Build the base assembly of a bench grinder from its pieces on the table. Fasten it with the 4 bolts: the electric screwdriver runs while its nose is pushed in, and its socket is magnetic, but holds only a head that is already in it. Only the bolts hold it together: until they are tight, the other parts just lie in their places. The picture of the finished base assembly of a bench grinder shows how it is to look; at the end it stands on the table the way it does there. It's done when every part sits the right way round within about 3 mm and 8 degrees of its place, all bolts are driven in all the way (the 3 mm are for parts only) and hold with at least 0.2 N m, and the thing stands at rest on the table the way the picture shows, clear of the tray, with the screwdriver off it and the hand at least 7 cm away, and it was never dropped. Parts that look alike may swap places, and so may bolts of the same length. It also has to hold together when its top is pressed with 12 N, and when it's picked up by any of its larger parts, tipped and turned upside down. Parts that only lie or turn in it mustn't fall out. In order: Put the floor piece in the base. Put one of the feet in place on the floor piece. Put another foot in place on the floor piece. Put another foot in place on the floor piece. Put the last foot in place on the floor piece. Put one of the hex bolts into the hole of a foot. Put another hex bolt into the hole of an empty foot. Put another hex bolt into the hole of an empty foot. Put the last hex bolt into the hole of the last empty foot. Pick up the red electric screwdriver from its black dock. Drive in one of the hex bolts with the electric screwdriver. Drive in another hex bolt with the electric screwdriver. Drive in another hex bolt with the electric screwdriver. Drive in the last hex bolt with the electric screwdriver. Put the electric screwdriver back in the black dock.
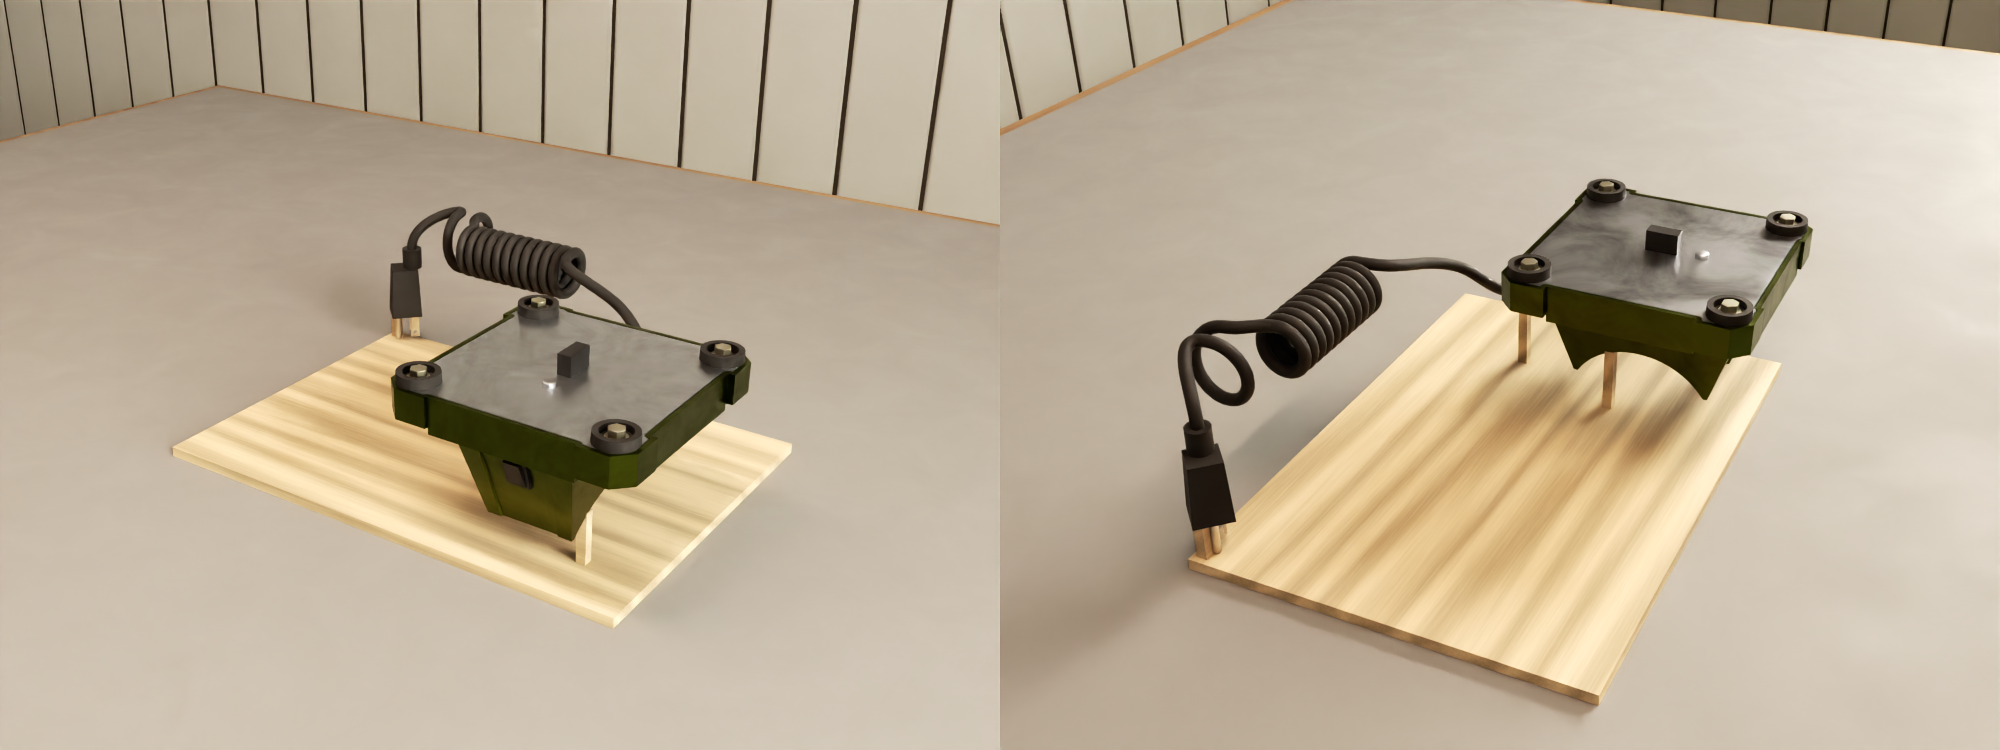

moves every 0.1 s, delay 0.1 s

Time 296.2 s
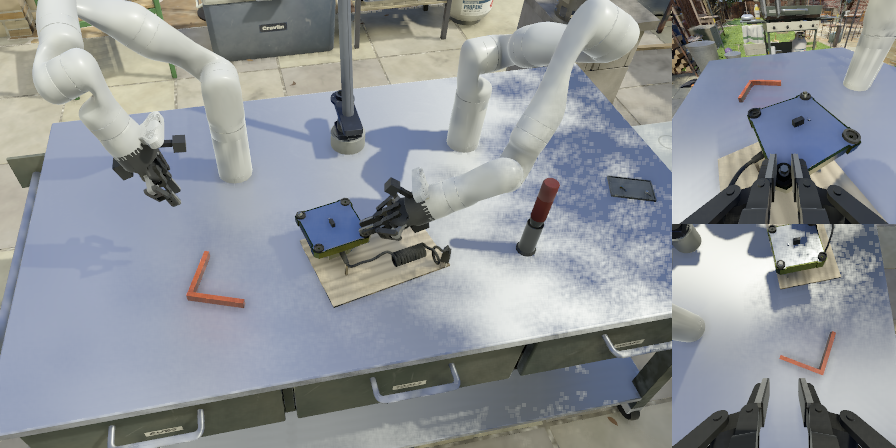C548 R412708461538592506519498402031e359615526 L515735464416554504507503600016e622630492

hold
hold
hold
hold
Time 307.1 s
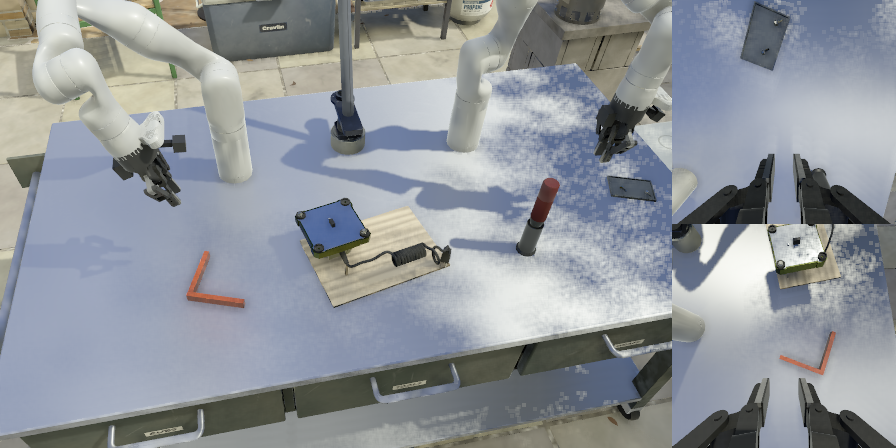C548 R412708461538592506519498402031e359615526 L658719504493600499525501403020e610592542

L517506505500481500500
L517506505500481500500
L516506505500481500500
L515505505500481500500
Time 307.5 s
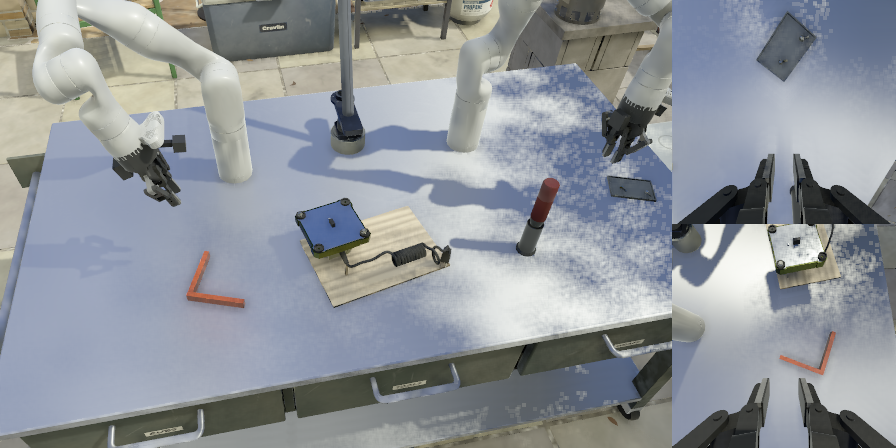C548 R412708461538592506519498402031e359615526 L666721506493600497551501414020e613594538

L515505504500481500500
L515506504500481500500
L515507505500481500500
L515506505500481499500
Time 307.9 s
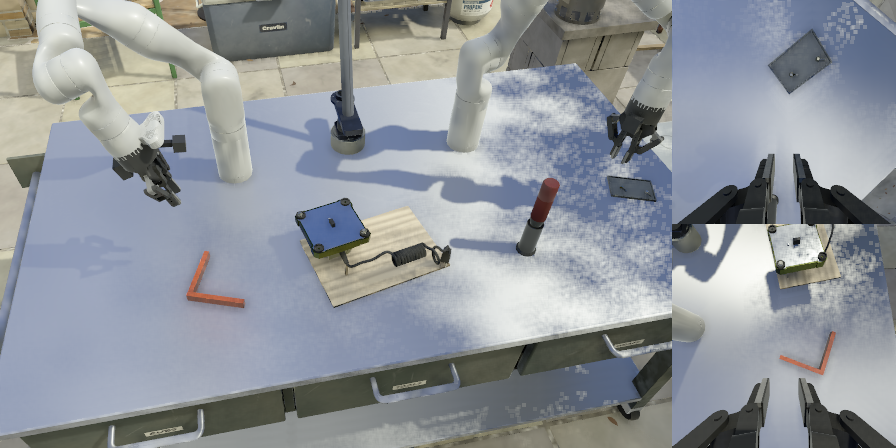C548 R412708461538592506519498402031e359615526 L673724508494600495573501432020e616596535

L515506504500481499500
L515506504500481500500
L516506505500481500500
L515508505500480500500e507508487
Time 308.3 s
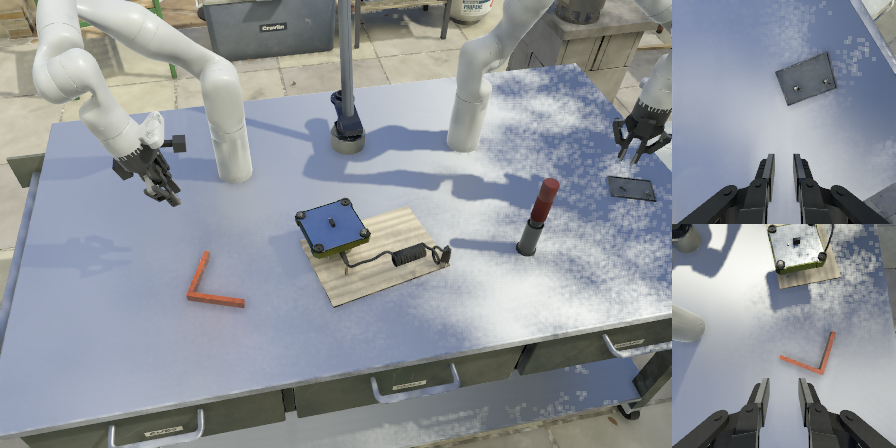C548 R412708461538592506519498402031e359615526 L680727510496600494589501455020e619599531

L515509505500481500500
L514509504500481500500
L514508505500481499500
L514508504500481499500
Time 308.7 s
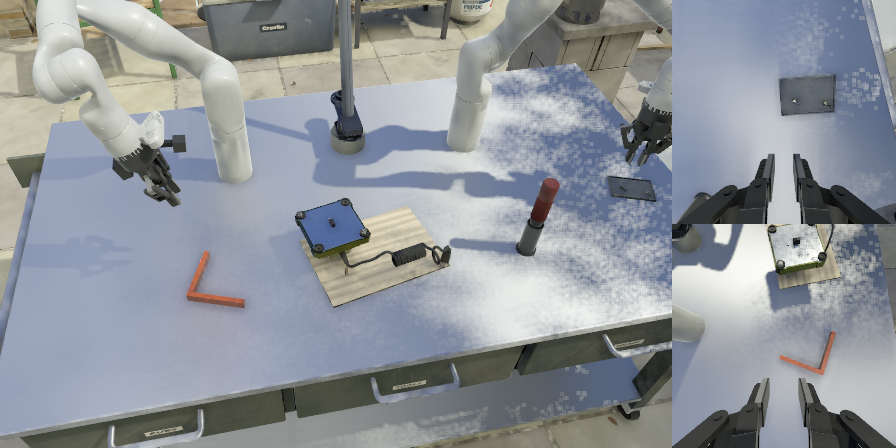C548 R412708461538592506519498402031e359615526 L686730512498600493598501482020e623602526

L514508505500481500500
L515509505500481500500
L515509505499481500500
L514510504500481500500
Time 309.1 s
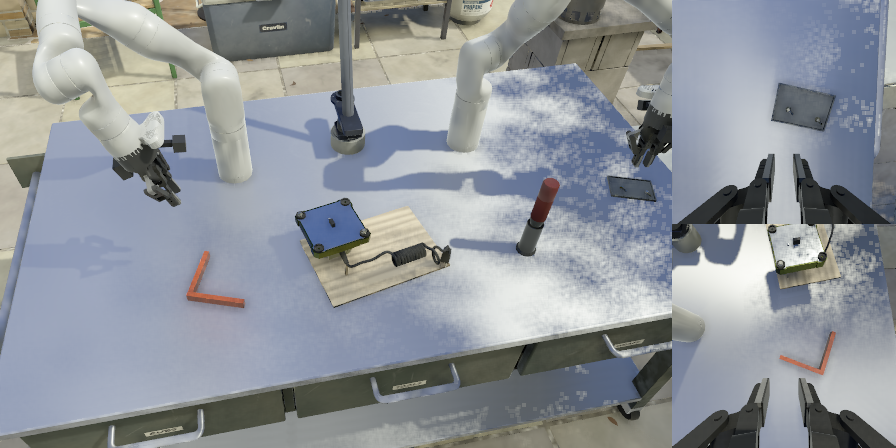C548 R412708461538592506519498402031e359615526 L693734515500600493599501510020e627606521

L514509505500481500500
L513510504500481500500
L514510505500481499500
L513511504500481500500
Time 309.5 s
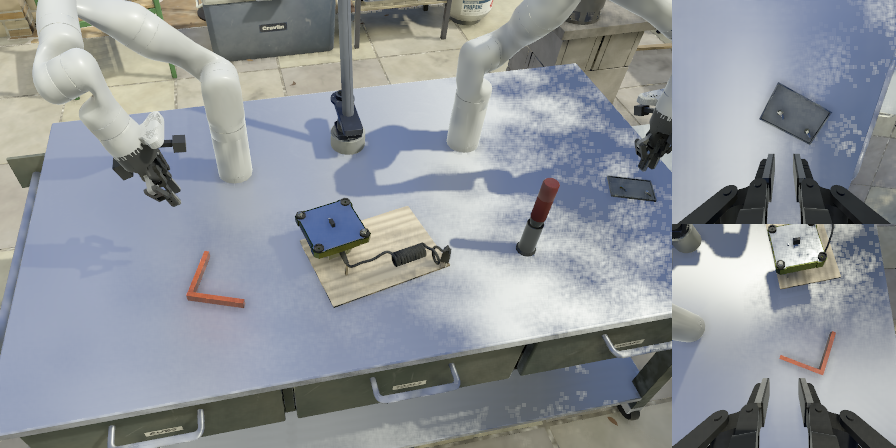C548 R412708461538592506519498402031e359615526 L699738517502600493592501538020e631611517

L513511504500481500500
L513512504500481500500
L511513503499484499500
L509515504500487500500
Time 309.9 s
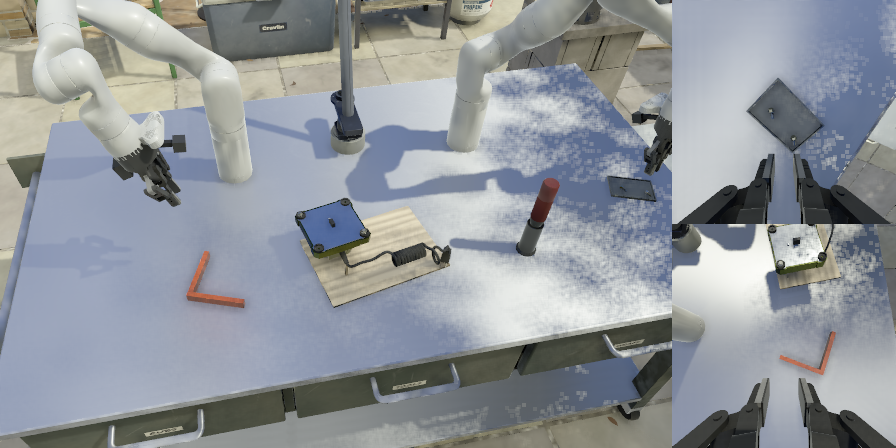C548 R412708461538592506519498402031e359615526 L704743519503600494578501562020e635617512

L506515503500491500500
L503515501500494500500
L501512500
L499509500
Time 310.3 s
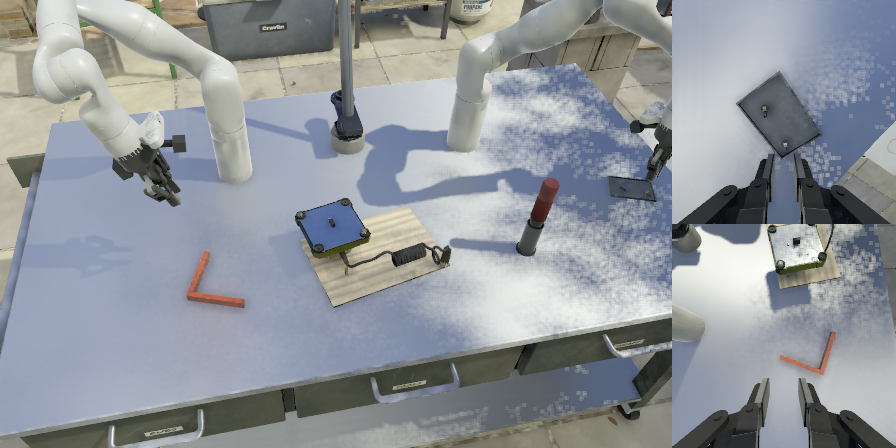C548 R412708461538592506519498402031e359615526 L707749520504600495570501571020e639621510

hold
L500501500
hold
hold
hold
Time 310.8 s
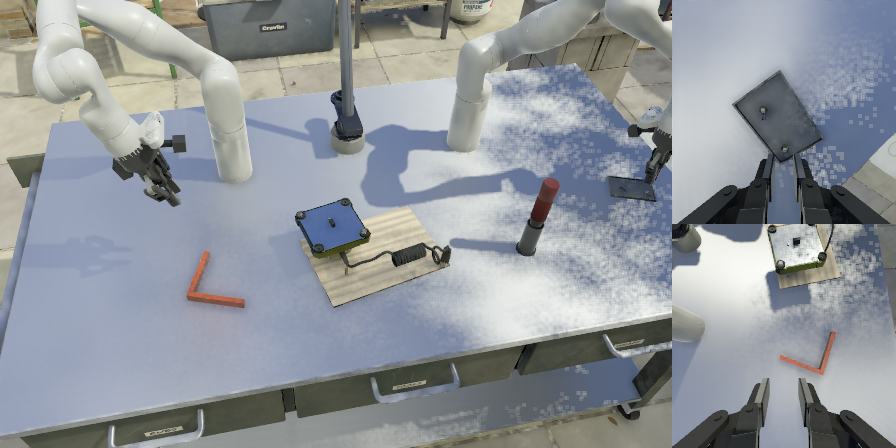C548 R412708461538592506519498402031e359615526 L706751520504600495570501571020e639621510

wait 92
L500501500500500500496
L500504500
L500509501
L501513501
L501516501
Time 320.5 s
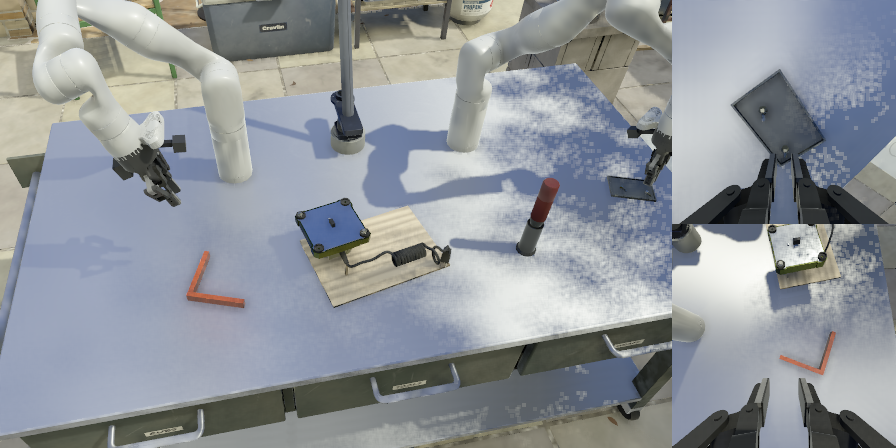C548 R412708461538592506519498402031e359615526 L706753520504600495570501571016e641623509

L501516501
L500515501
L500512500
L500508500
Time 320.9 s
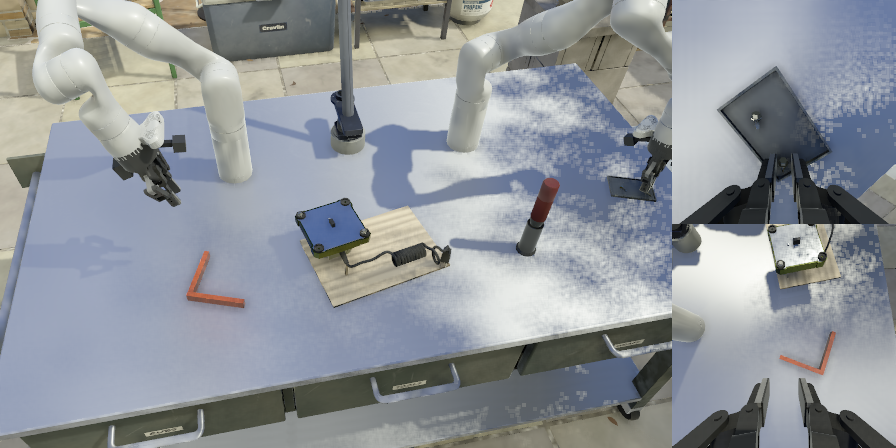C548 R412708461538592506519498402031e359615526 L707760521504600495570501571016e644626508

L500504500
L499503500
hold
hold
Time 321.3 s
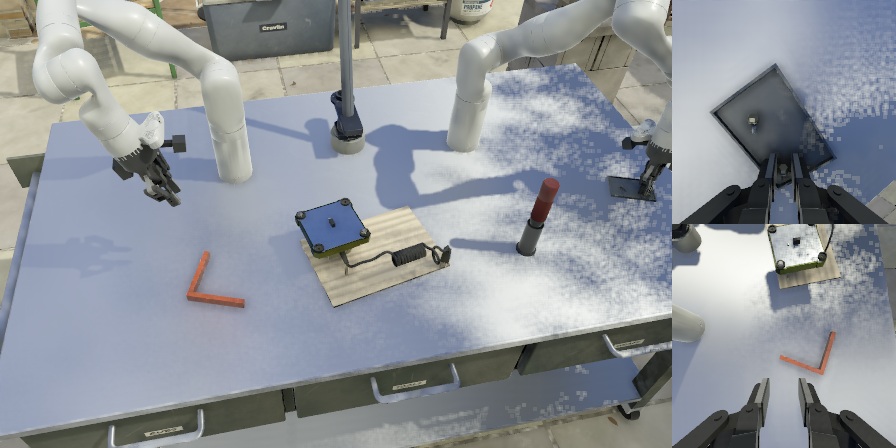C548 R412708461538592506519498402031e359615526 L707762521504600495570501571016e644627508

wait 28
L499501500500500500492
L499501500500500500492
L499501500500500500492
L500502500500500500495
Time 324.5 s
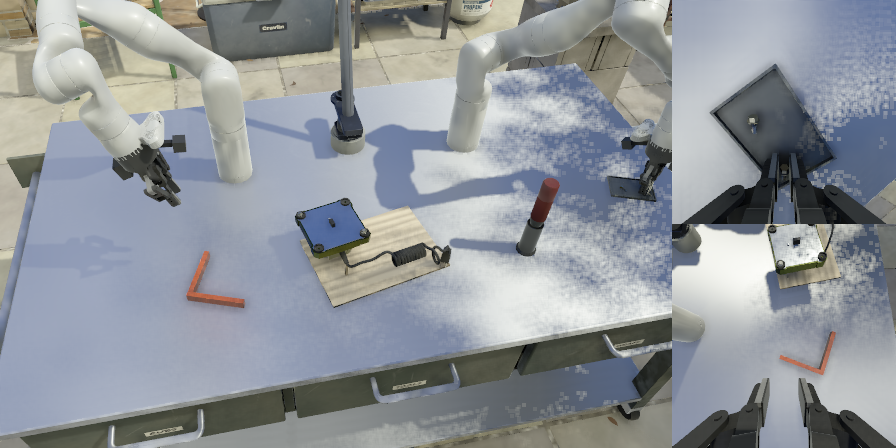C548 R412708461538592506519498402031e359615526 L707761521505600495570501571011e644627508

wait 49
L500501500
L500498500
L500493500
L500485499500501500500
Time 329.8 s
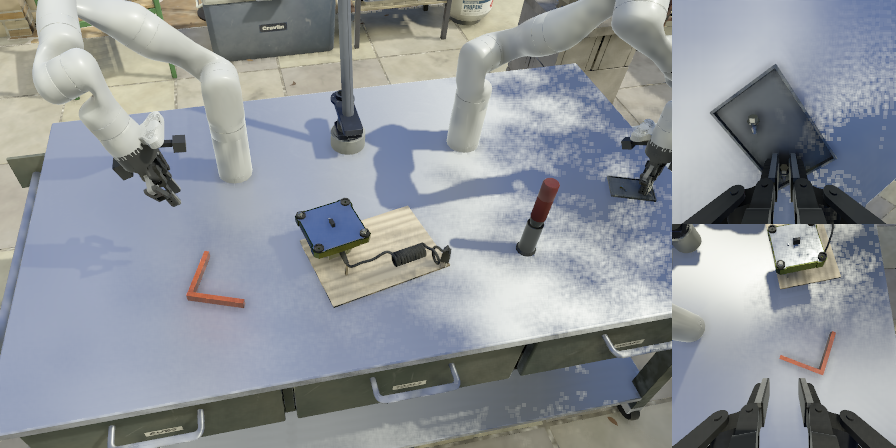C548 R412708461538592506519498402031e359615526 L707761521505600495570501571010e644626508

L499479499500503500500
L496478498500506500500
L493479497500510500500
L489482496500514500500
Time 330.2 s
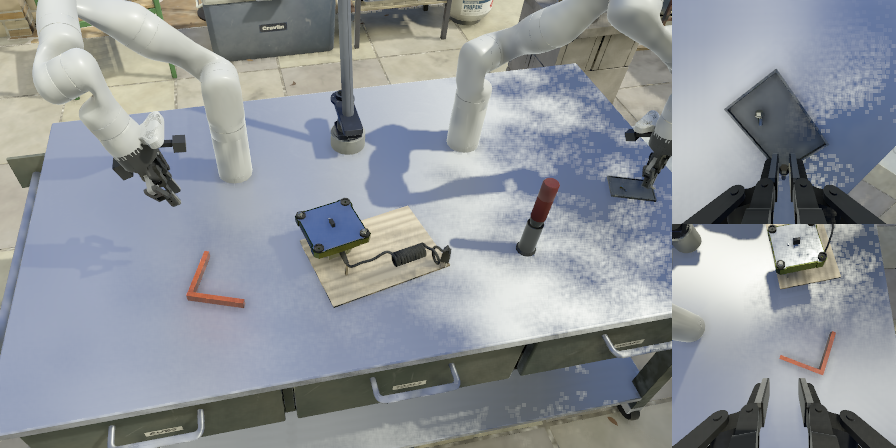C548 R412708461538593506519498402031e359615526 L706753520505600494575501567010e639620511

L487484496500517501500
L487487495500518501500
L488487494500519500500
L487488494501519500500
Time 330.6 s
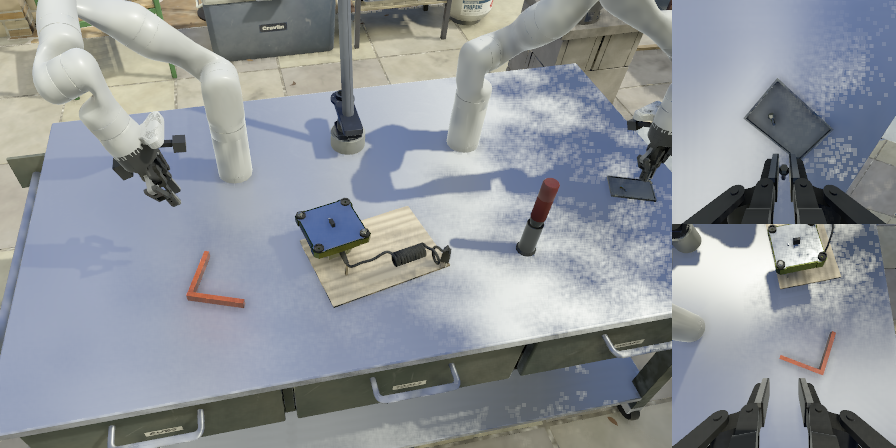C548 R412708461538592506519498402031e359615526 L700746518502600493589501546010e634614515

L486488494501519500500
L485488495500519500500
L485488495500519500500
L485489495500519500500
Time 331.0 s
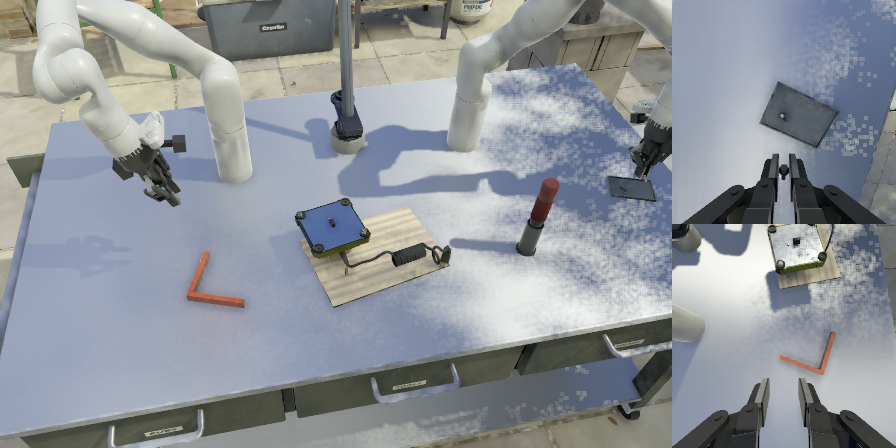C548 R412708461538592506519498402031e359615526 L694741515501600493598500519010e629608519

L485490494500519501500
L485490495500519500500
L485490494500519500500
L484490494500519500500
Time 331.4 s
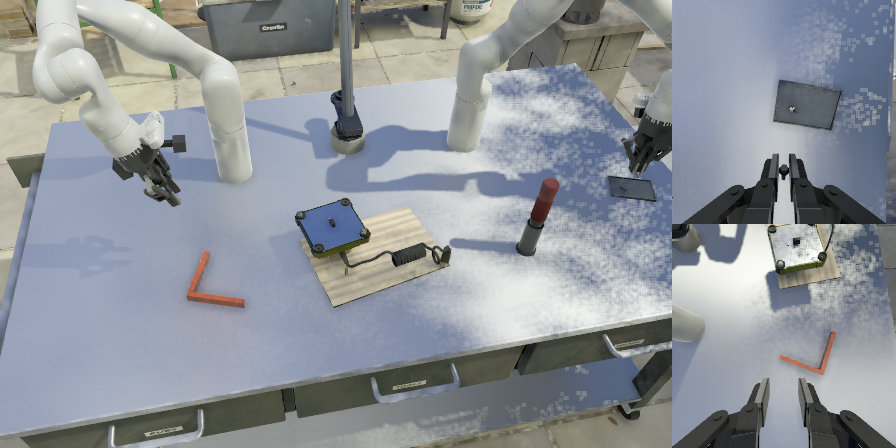C548 R412708461538592506519498402031e359615526 L688737512499600493600500491010e625604524

L485489495500519500500
L484490495500519501500
L484492495501519501500
L484492494500519500500
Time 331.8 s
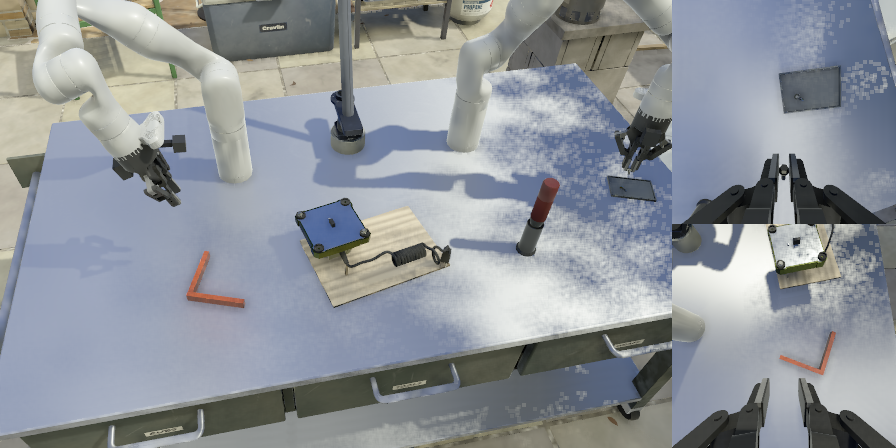C548 R412708461538592506519498402031e359615526 L681732510497600493593501463010e621600528

L483492494500519500500
L483491495500519500500
L483491495500519500500
L484491495500519500500
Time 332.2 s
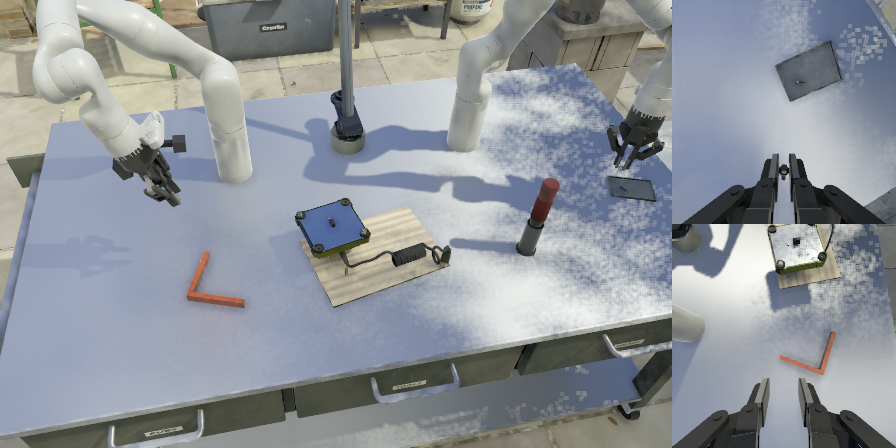C548 R412708461538592506519498402031e359615526 L673729507495600494579500439010e616597533

L484492495500519500500
L484493494500519500500
L483493494500519500500
L483493494500519500500
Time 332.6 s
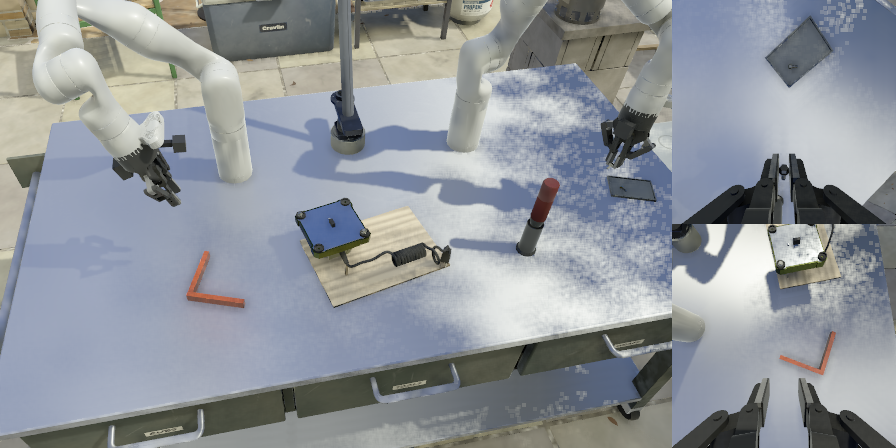C548 R412708461538592506519498402031e359615526 L666725505494600496559500419010e612595536

L483493494500519500500
L483494494501519501500
L483494494501519501500
L484494494500520500500
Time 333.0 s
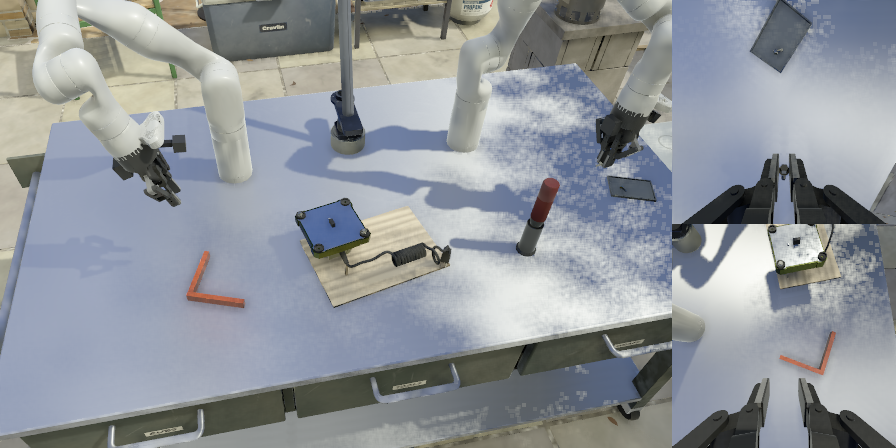C548 R412708461538592506519498402031e359615526 L658723502493600498533501406010e609593539

L484493493499519500500
L483494494500519500500
L482494494500519500500
L483494495500519500500
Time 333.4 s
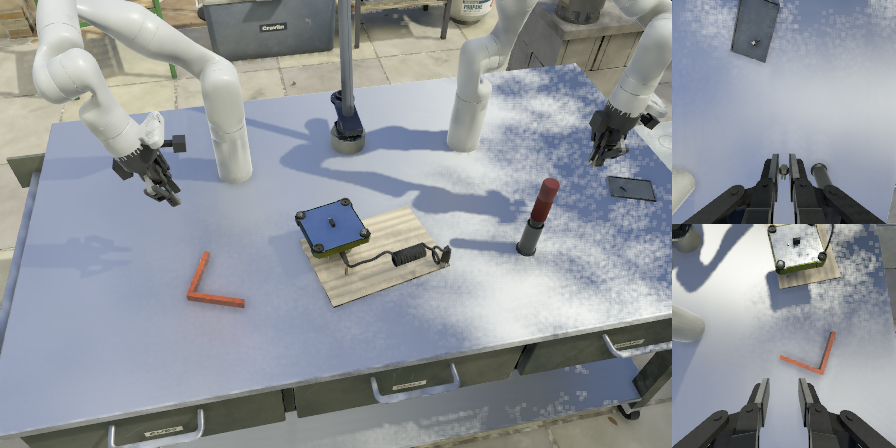C548 R412708461538592506519498402031e359615526 L650720500493600500505500400010e606592543

L484494495500519500500
L483494494500519500500
L483493494500519500500
L483494494500519500500
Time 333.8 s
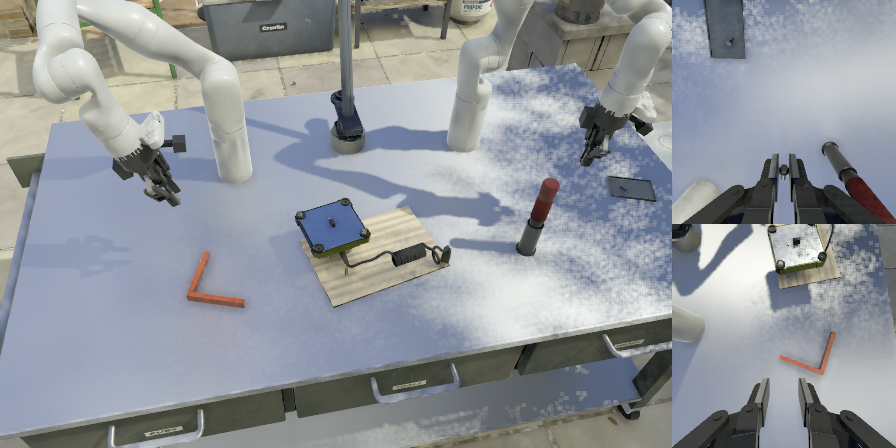C548 R412708461538592506519498402031e359615526 L643717498493600502477500403010e604590546

L483495493500519500500
L482495493500519500500
L484496494500518500500
L489498496500512501500
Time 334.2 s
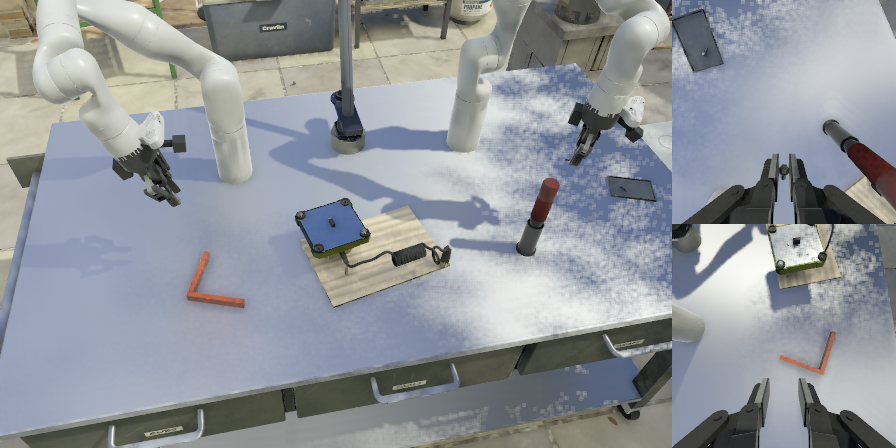C548 R412708461538592506519498402031e359615526 L635715495494600503451500413010e602590548

hold
hold
hold
hold
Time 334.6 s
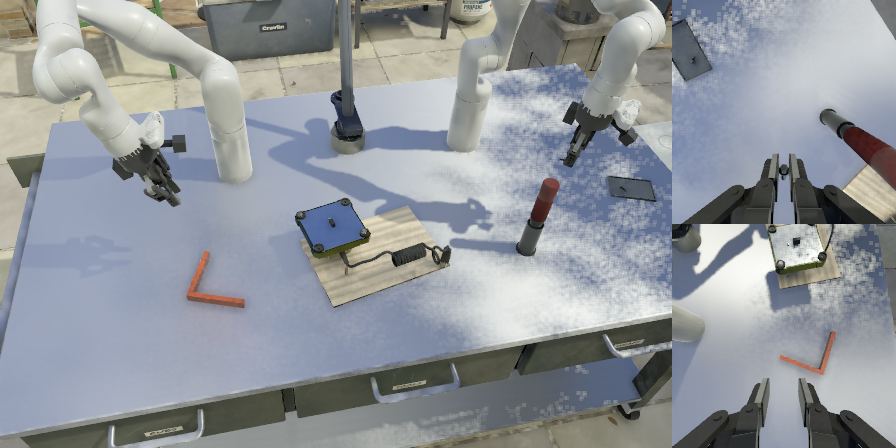C548 R412708461538592506519498402031e359615526 L633715495494600504445500417010e602590548

hold
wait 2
L497499499500504499500
L491497497500511499500
L485495495500517500500
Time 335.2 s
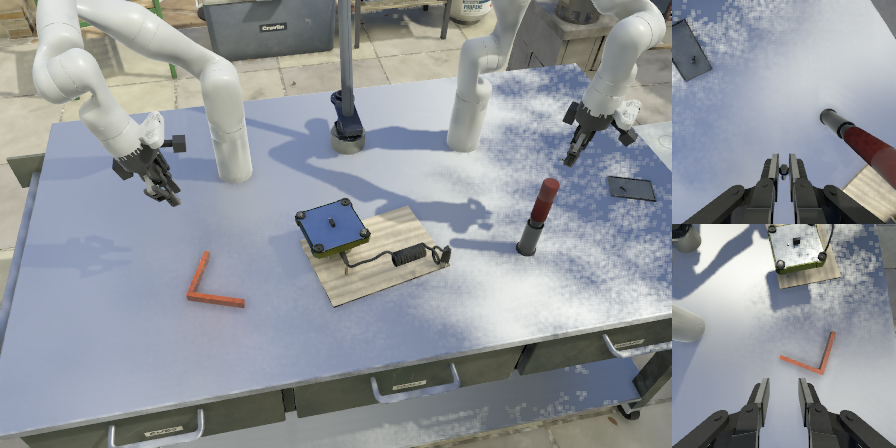C548 R412708461538592506519498402031e359615526 L632714495494600504441500419010e601589548

L483495495500519500500
L483495494500519500500
L483496494500519500500
L483496494500519500500
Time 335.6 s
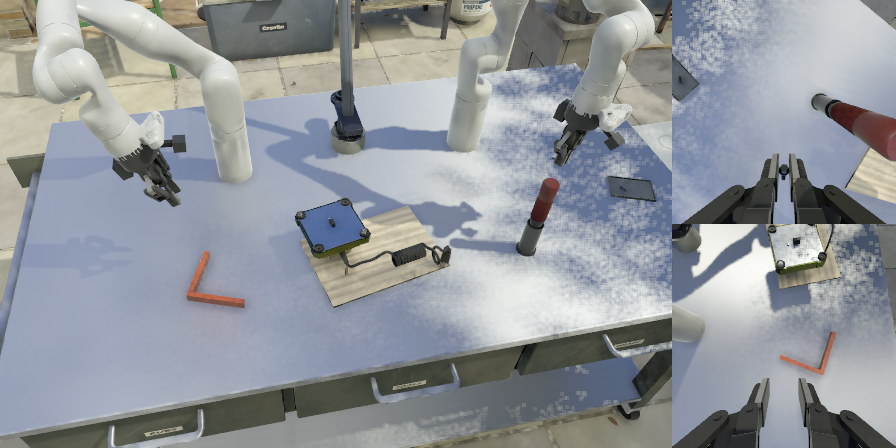C548 R412708461538592506519498402031e359615526 L625712493496600505422500438010e600589550

L483496494500519500500
L483496493500519500500
L482497493500519500500
L482497493500519500500
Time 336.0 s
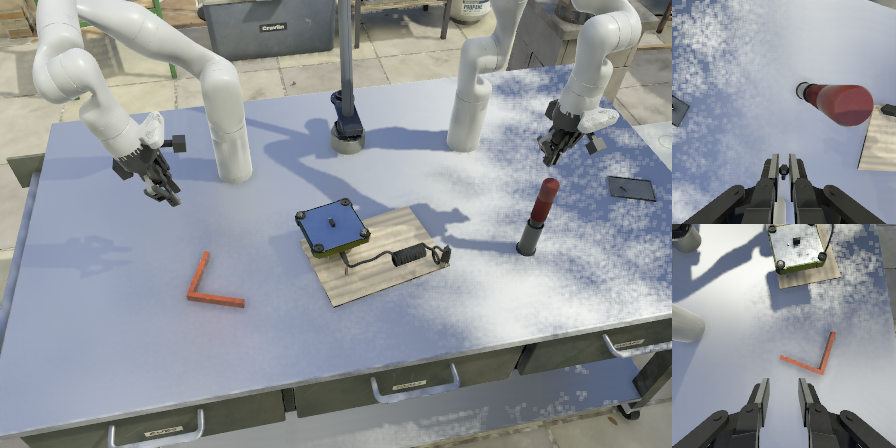C548 R412708461538593506519498402031e359615526 L617711491498600506407500462010e598589550

L482497493500519500500
L482497494500519501500
L481497494500520501500
L483497494500519500500
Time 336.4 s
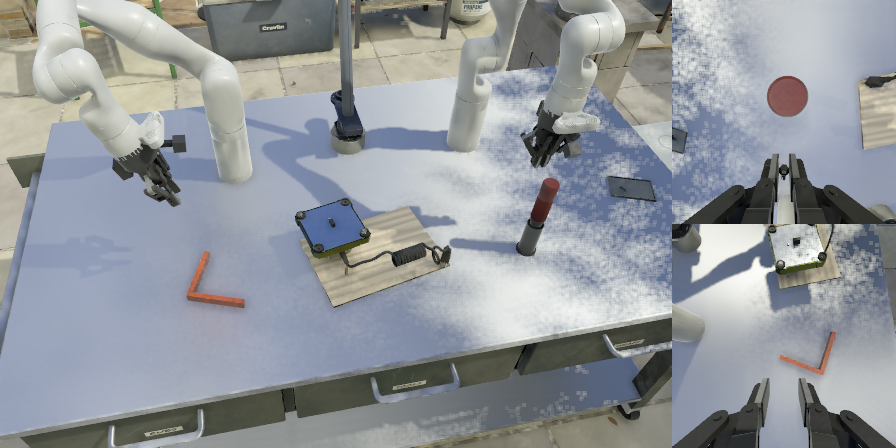C548 R412708461538593506519498402031e359615526 L610709489499600507400500490010e597589550

L482497494499519500500
L483498494497519501500
L483497494496519502500
L482498494496518502500
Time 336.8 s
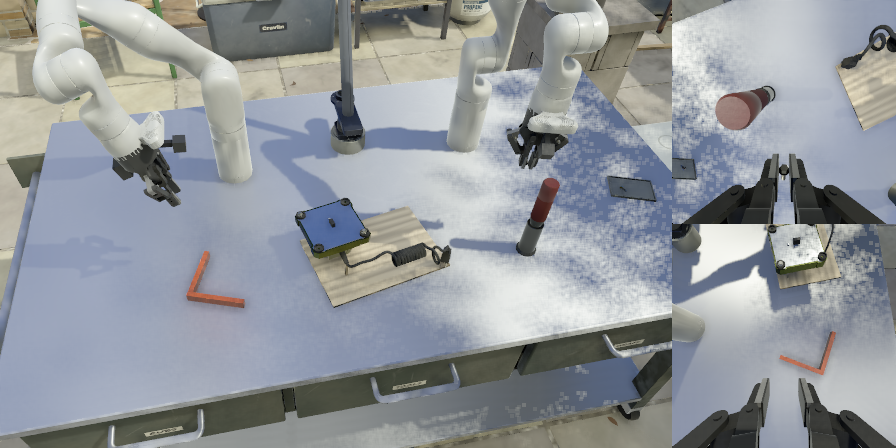C548 R412708461538592506519498402031e359615526 L603708487500600504402499519010e597588552

L483498494496518502500
L483498494496519502500
L483498493496519502500
L482499493496518502500
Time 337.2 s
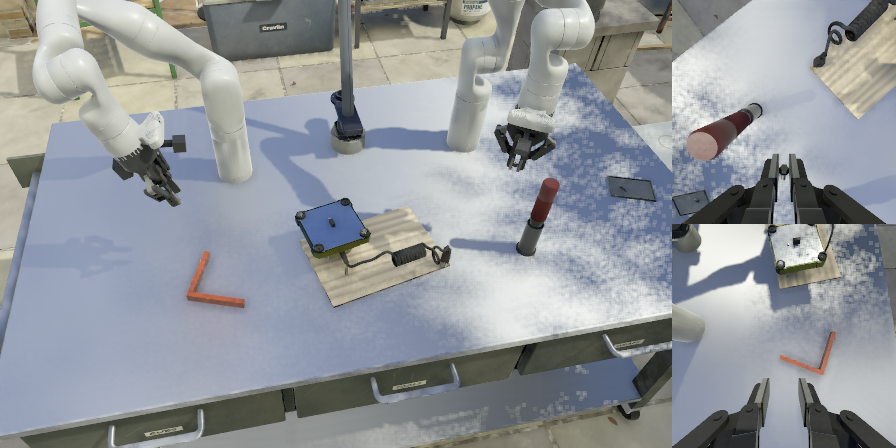C548 R412708461538592506519498402031e359615526 L596707484498600499411499545010e596588554

L482498494496518502500
L480498493496518503500
L478498492495518504500
L475499492495517506500
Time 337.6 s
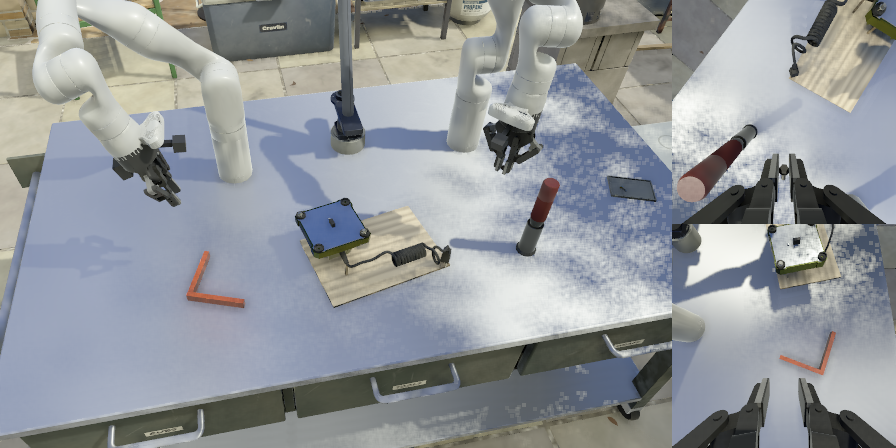C548 R412708461538592506519498402031e359615526 L588707482494600494426499567010e596588555

L473498491494517507500
L471498490494516508500
L470499489494515509500
L467500488494514511500
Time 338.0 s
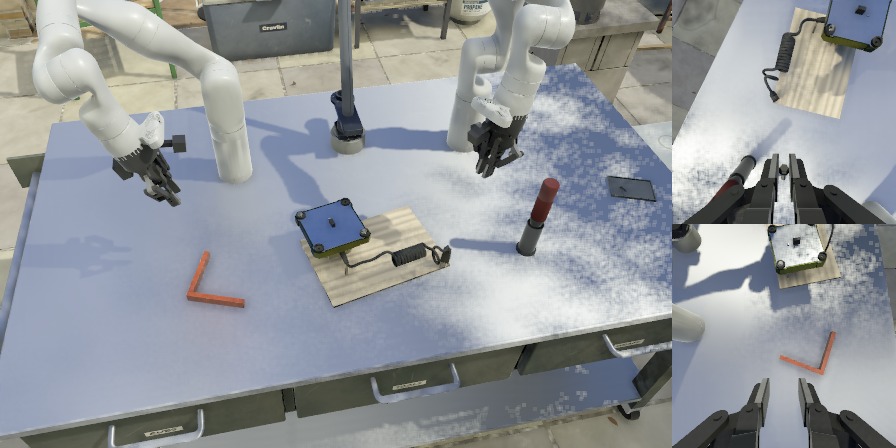C548 R412708461538592506519498402031e359615526 L576706478482598489445499583010e597588554

L464501487493513512500
L459503485493511513500
L455504483493510515500
L453505482493508517500
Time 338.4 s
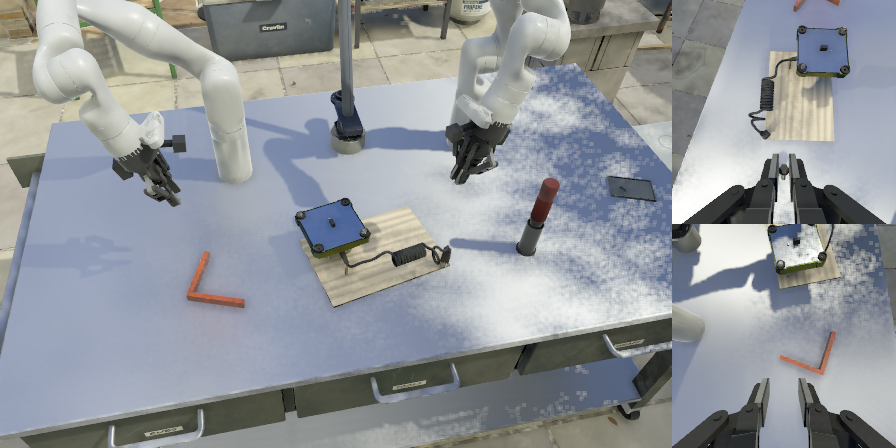C548 R412708461538592506519498402031e359615526 L559707472463592485461499592010e599590547

L452506482493507518500
L451509483494507518500
L451510483495507518500
L452512484495507519500
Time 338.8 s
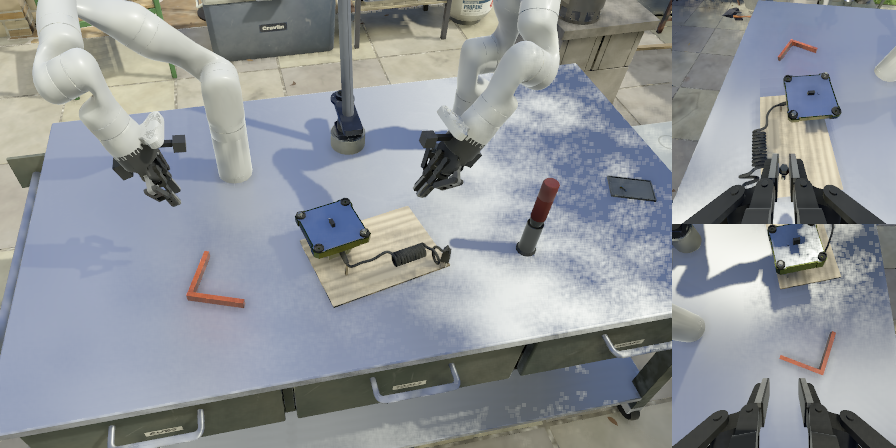C548 R412708461538593506519498402031e359615526 L538710465440578483473499596010e606595532

L453514485495506519500e528533446
L455517485496506518500
L455520486497506517500
L460522486497505515500
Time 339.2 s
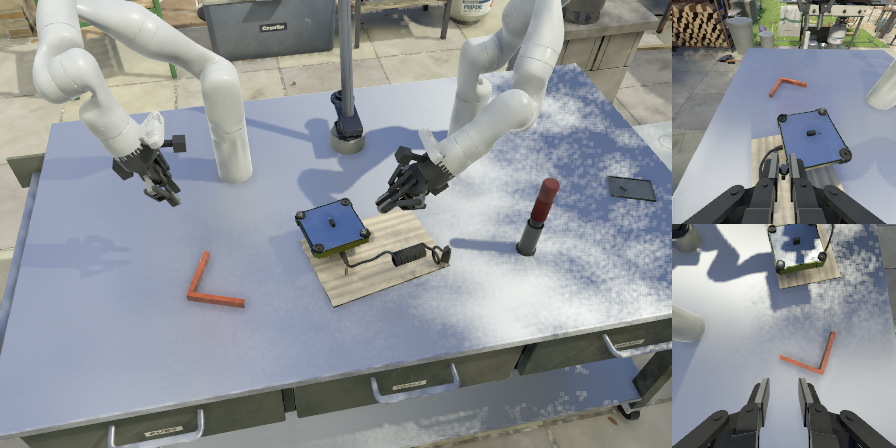C548 R412708461538593506519498402031e359615526 L518715458421560486483500599010e617612508

L468521489498504512500
L477518492499503509500
L485514496
L492510498500500502500
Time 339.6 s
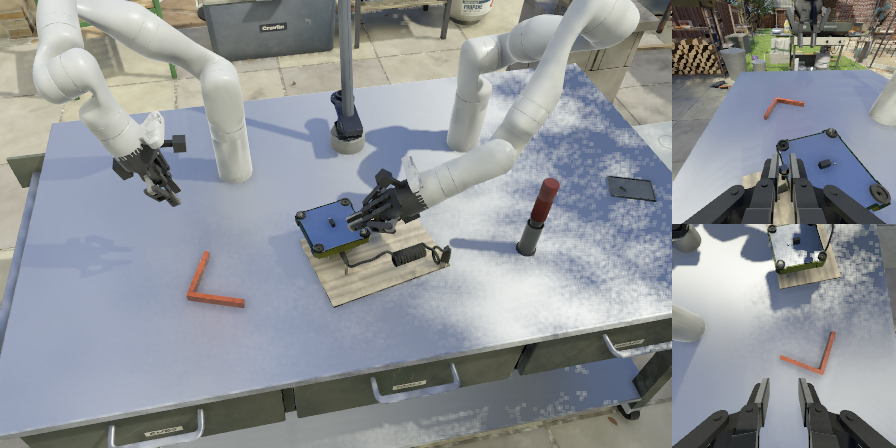C548 R412708461538593506519498402031e359615526 L505723454412547490489500599010e622629493

hold
hold
L500501500
hold
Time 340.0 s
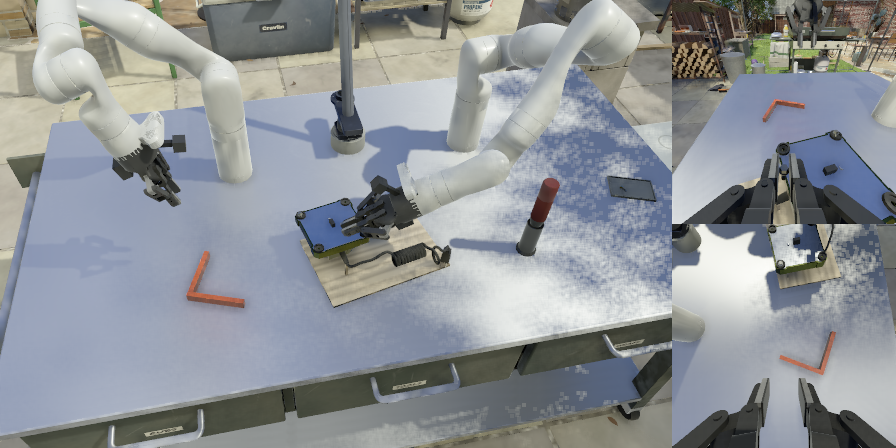C548 R412708461538593506519498402031e359615526 L504725454412546490488500599010e623631492

hold
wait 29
L499500500
L495501499
L489503499
